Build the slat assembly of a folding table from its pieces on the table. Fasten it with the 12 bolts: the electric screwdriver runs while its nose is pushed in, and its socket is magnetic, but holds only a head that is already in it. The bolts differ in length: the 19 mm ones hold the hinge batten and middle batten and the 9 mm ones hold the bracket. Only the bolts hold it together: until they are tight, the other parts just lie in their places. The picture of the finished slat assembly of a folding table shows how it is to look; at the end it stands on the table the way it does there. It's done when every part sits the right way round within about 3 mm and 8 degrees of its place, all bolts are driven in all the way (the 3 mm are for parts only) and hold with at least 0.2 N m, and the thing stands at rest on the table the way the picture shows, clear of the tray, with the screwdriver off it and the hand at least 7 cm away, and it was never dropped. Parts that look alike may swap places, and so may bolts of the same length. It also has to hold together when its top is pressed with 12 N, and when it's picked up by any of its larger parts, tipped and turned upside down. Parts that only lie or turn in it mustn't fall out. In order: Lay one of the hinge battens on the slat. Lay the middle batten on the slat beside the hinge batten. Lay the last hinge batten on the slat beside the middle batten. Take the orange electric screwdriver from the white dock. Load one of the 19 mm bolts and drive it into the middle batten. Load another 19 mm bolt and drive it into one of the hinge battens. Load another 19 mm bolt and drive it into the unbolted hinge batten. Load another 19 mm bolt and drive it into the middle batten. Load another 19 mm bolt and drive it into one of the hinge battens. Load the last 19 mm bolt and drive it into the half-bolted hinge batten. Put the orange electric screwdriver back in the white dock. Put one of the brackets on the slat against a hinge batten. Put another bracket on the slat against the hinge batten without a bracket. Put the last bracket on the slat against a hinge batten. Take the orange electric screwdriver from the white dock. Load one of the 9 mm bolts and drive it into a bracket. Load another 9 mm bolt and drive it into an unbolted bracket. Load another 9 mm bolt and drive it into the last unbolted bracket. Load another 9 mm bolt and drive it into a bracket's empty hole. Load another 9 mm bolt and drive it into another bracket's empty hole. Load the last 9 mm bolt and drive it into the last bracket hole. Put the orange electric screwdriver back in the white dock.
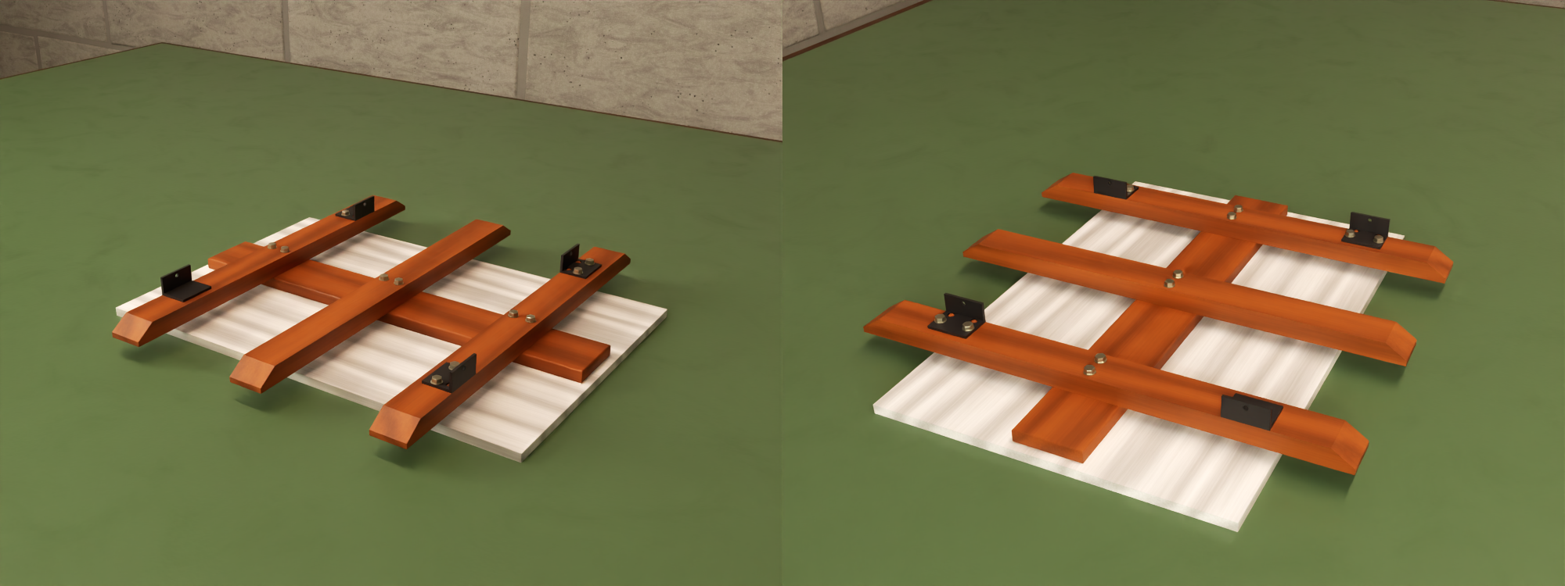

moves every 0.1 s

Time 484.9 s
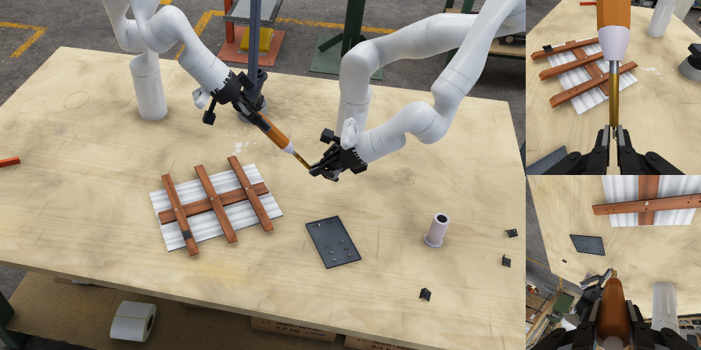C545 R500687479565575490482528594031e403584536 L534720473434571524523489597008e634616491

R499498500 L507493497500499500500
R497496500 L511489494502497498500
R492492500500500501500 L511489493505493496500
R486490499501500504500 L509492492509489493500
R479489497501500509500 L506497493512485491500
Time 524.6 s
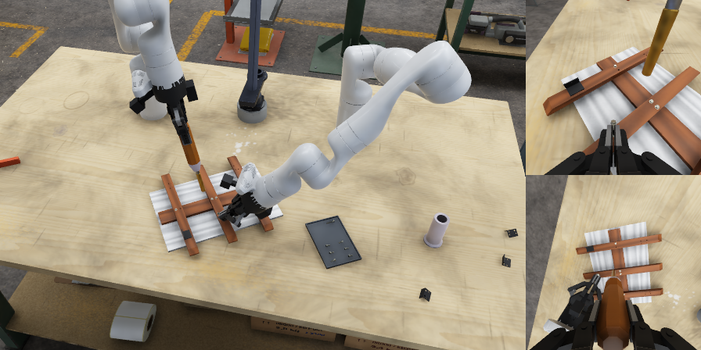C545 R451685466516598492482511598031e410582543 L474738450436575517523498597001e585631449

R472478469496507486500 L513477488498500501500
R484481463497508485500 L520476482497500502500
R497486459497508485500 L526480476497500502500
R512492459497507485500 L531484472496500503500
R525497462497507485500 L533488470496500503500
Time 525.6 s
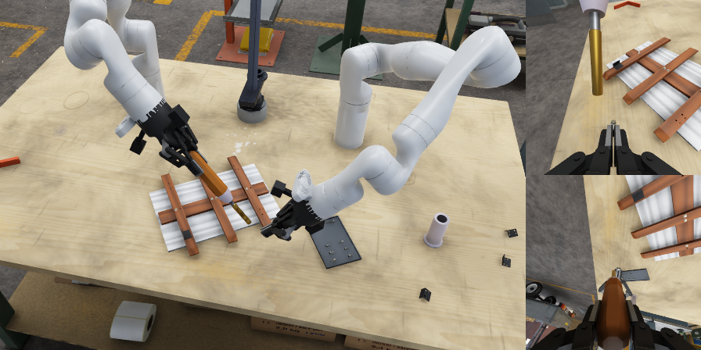C545 R465681435559577474516520597031e401589526 L503722424430571506521513597001e614630459

R523514497 L515496486498500501500
R514510498 L507498493
R508506499500500499500
R503502500
L500500500
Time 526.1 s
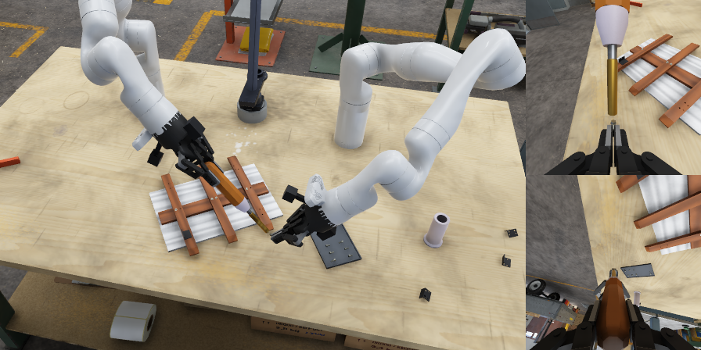C545 R472686433561575474518520596031e402592522 L507721420430571505521515597001e617632460

hold
L500499500
R500499500
hold
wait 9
R500499500499500499500
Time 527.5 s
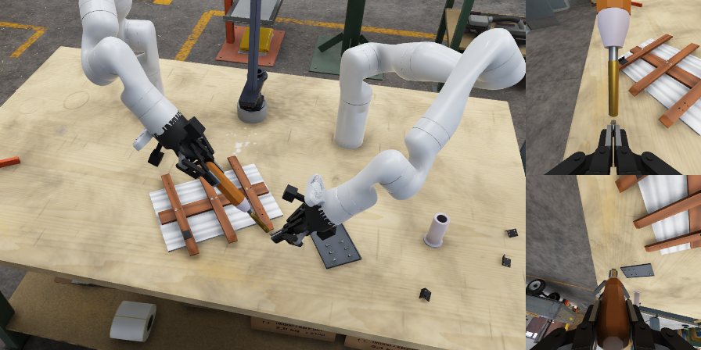C545 R472686433561575474518520596031e402592522 L507721420430571505521515597001e617631460

hold
hold
hold
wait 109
R500500500
R501501500
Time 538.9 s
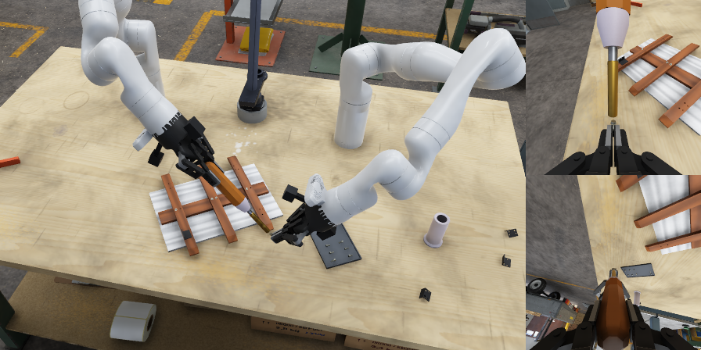C545 R472686433562574473518520596031e402592522 L507721420430571505521515597001e617631460

R502502500
R502503500
R502503499
R503503499
R504502499
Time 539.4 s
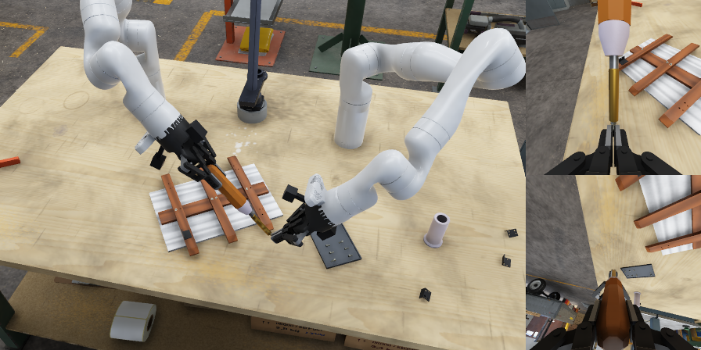C545 R473688433562574473518520596031e402592520 L507721420430571505521515597001e617631460

R504502499 L500499500500500501507
R504503499
R505504499
R505505500 L497498502500500500500
R505504500
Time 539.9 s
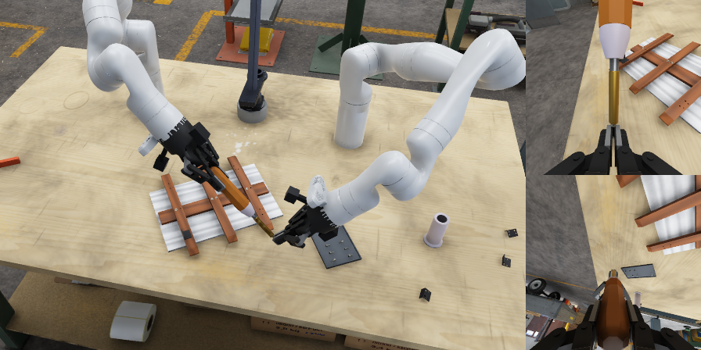C545 R475689433562574473518520596031e403593520 L508722419430571504521515597002e617632461

R505504500
R504504500
R503503501
R501502501
R499500500
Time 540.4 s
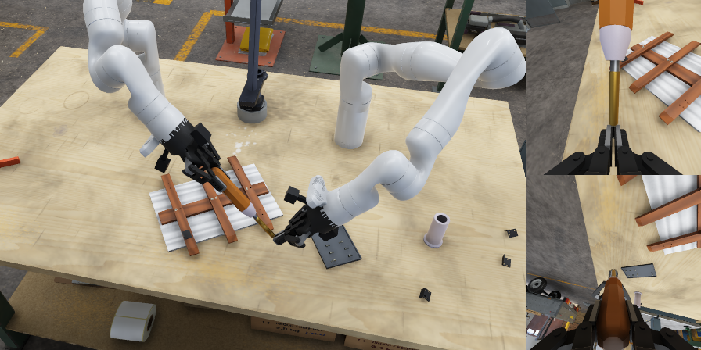C545 R475690433562574473518520596031e403593519 L508722419430571504521514597002e617631461

R500500500
R500500501 L496497501
R499500501
hold
hold
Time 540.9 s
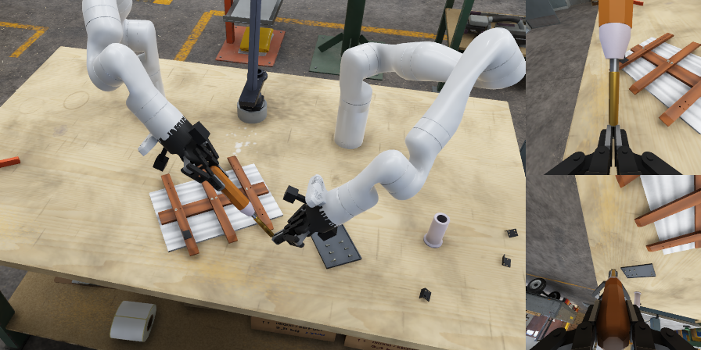C545 R475689433562574473518520596031e403593520 L508722419430571504521515597002e617631461

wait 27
L498498501500501501490
hold
hold
hold
hold
R500500500
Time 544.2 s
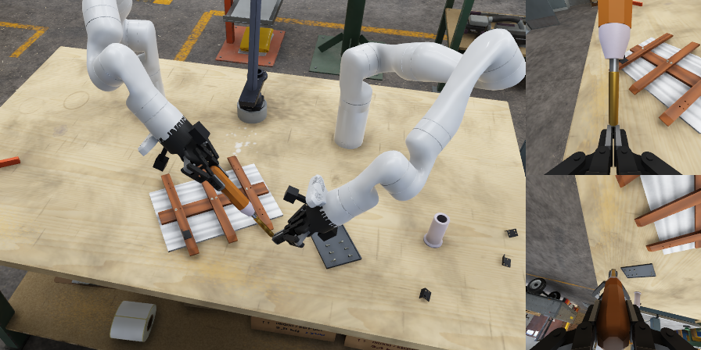C545 R475689433562574473518520596031e403593520 L508722419430571505521515597001e617632460

R499499500
R498497501
R496496501
R495495502
R494494501
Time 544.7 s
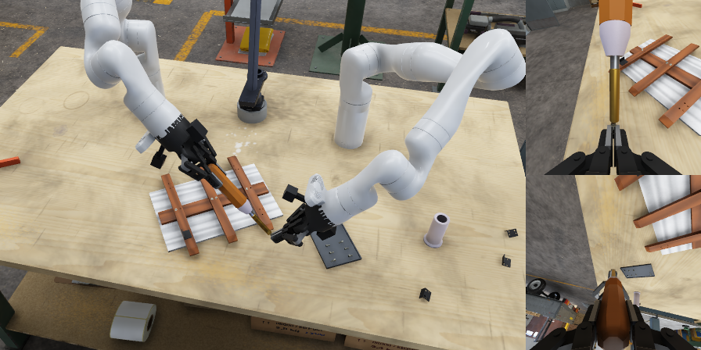C545 R473688434562574473518520596031e402592521 L507721420429570505521515597001e617632460

R496493501
R498496501
R499498500
L500501500
hold
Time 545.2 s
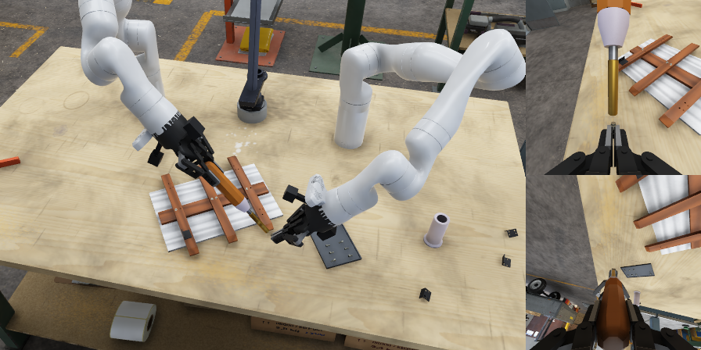C545 R472687434562574473518520596031e402591522 L507721420429571505521515597001e617632460

hold
hold
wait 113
R501500500
R502501500
R503503500
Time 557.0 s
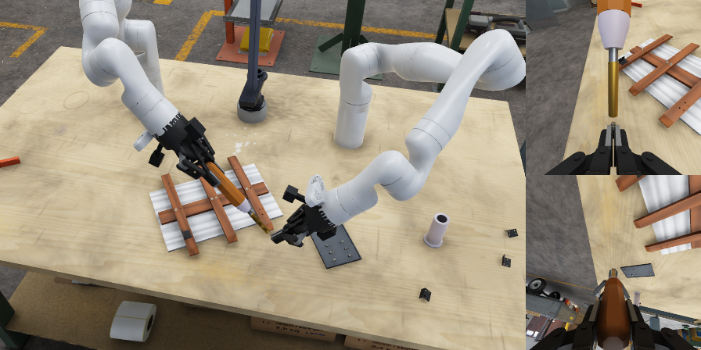C545 R473687434562574473518520596031e402592522 L507721420429571505521515597001e617632460

R503503499 L500499500
R503503499
R503502499
R503502499 L500500500500500500507
R502502499
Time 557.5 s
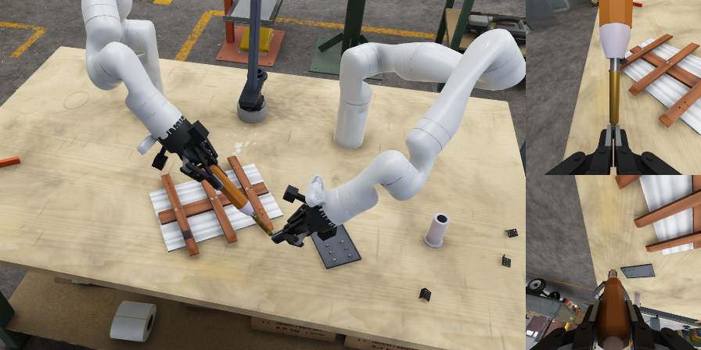C545 R474689433562574473518520596031e403592520 L508721420429571505521515597001e617632460

R503503499
R504504499
R505504499
R505504500
R505505500
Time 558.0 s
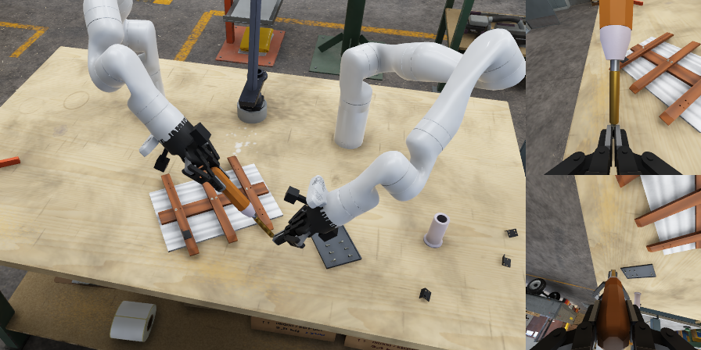C545 R475690433562574473518520596031e403593519 L508722419430571504521515597002e617632460

R505505500
hold
R503502501
R502502501
R501500501 L495496502500500501500
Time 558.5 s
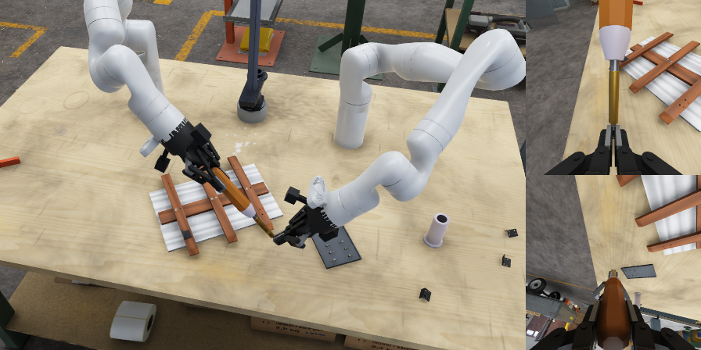C545 R476690433562574473518521596031e403593519 L509722419430571504521515597002e617632460

R500500501 L495496502
R500499501
R500499501
hold
hold
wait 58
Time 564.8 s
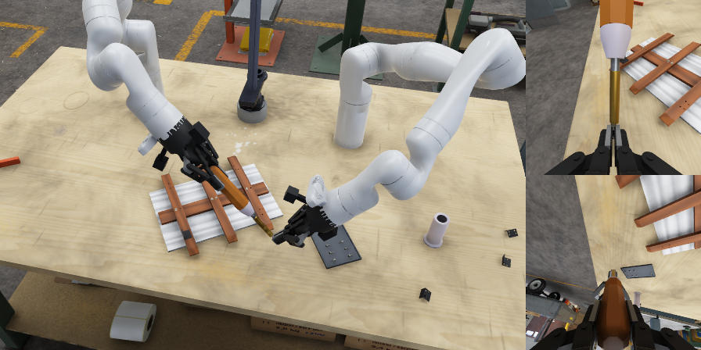C545 R475689433562574473518520596031e403593520 L508722419430571504521515597002e617631461

R501500500 L497499502500500501514
L497499502500500501503
R500499500
L498499501500501500500
R499498500 L500499500
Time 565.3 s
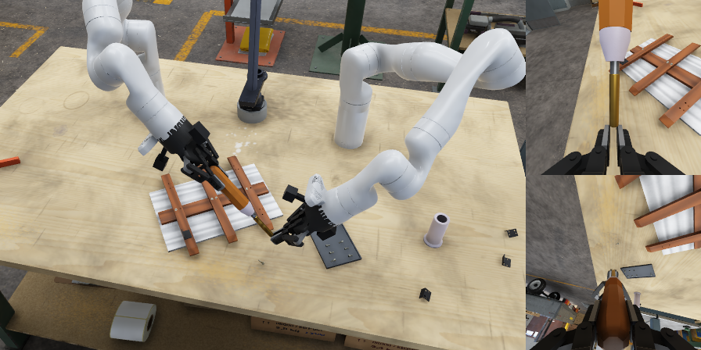C545 R475689433562574473518520596031e403593520 L507721420429571504521515597008e617632460

R498498500 L502497499
L505495499
R498498500 L510491499502498500500
R497495502500500500500 L514489501504496499500
R491491505501500502500 L516488502507492497500
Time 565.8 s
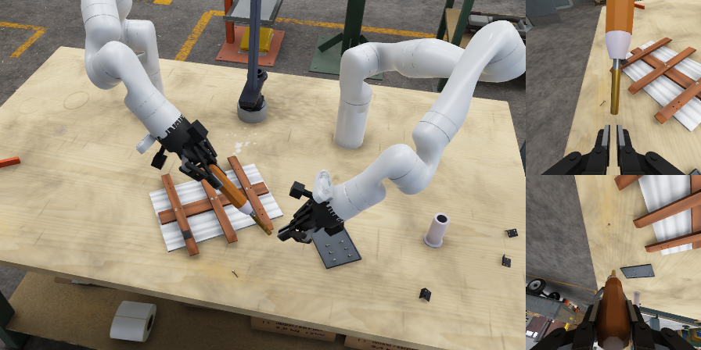C545 R473688434561575473518520596031e403592521 L512717420430571504517511598008e619629463

R484488510502500505500 L515491504511488495500
R478486518504500510500 L513495505514484494500
R472487525507500515500 L510498507516481493500
R469490529508500520500 L508500508516481493500
R467494530509500522500 L508500507515482494500
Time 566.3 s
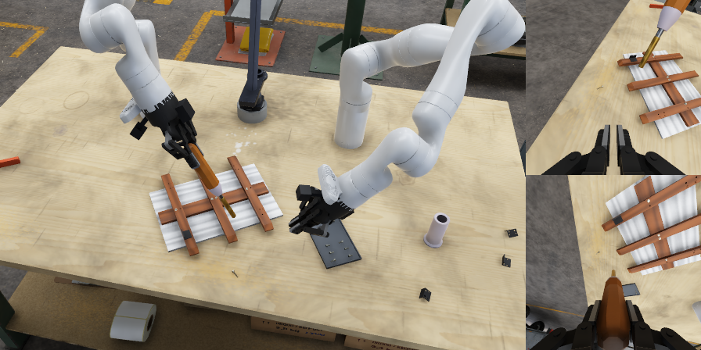C545 R461683444543588481514514598031e409586532 L517715422437577503488486598008e613616470

R468499532510499523500 L510502508515481494500
R465504533511500524500 L508502509515480493500
R469510530510500522500 L508502509515479493500
R476515523507500519500 L509502509514479493500
R485519515505500513500 L508503510514479493500
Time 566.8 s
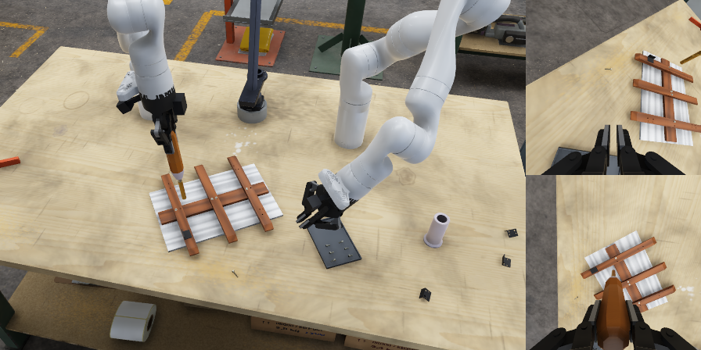C545 R444687460502600498511502599031e418585535 L523717427446584503447463576008e603605476

R493520508503500506500 L508503509513478493500
R497514503502500502500 L508504510513478493500
R499508502501500501500 L508503510513478493500
R500502500 L508504510512477493500
L508504509511477493500
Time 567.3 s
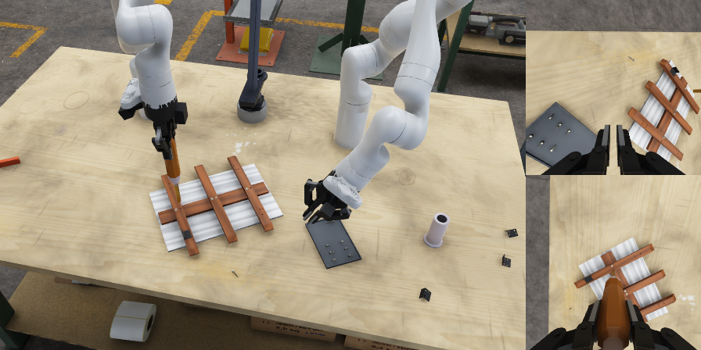C545 R443693461499600500511500599031e420586533 L528719431456590503417458537008e592597481

L507504510511477493500
L507504510511476493500
L508505510511476493500
L508504509510476493500
L507504509509476493500
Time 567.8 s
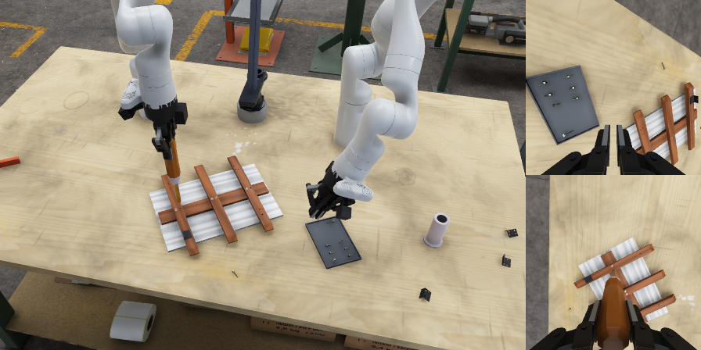C545 R443693461499600500511500599031e420586533 L532722436464593504407465493008e581592486

L507504509508476493500
L507505510508476493500
L507505509508476493500
L507506509507476494500
L507505508506476494500
